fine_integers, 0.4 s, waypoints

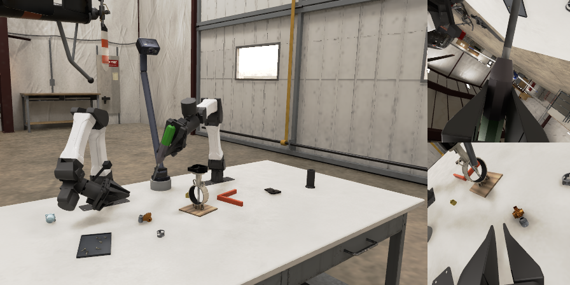R 278 -300 104, 31 82 -47, 83 -47 -28, 14. L 361 -197 260, 34 -89 -32, 81 45 -39, 30. Camera 1438 -815 511, -77 61 -17, 62 79 2
27772,-29974,10414,-20029,-9520,-9512,1445,36132,-19674,25973,7846,18942,-10754,3028

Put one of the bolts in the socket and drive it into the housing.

29300,-29673,11512,-19098,-12529,-10172,1661,36566,-12410,31713,8187,17868,-9417,2028
